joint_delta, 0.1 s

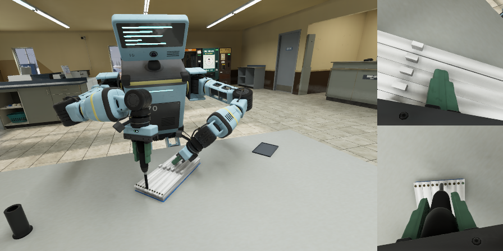R joints 112 23 -77 87 -103 101 98, 568 -108 159, 9 -6 -99, -58 -81 0, 34. L joints 110 30 -105 93 -50 58 -87, 423 28 41, -44 -57 -69, -78 63 -2, 0. Torso joints 375. Base. Camera 1173 -84 474, -92 23 -32, 25 97 -4

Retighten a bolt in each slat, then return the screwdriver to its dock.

R497500498499499497499466 L499499499499499500500500
